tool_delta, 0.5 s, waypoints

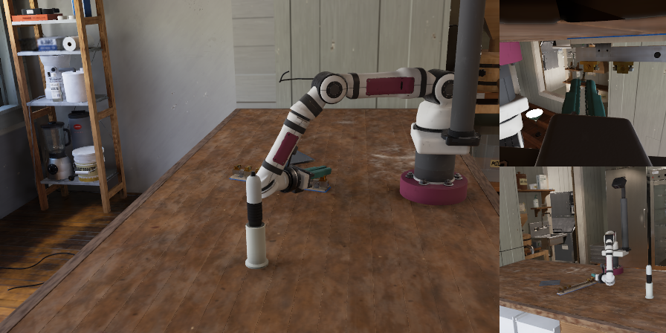R 190 456 1345, 72 11 69, -68 -13 72, 6. Camera 516, -1 31 95, 100 4 0

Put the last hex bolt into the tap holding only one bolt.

R509499500500500500499
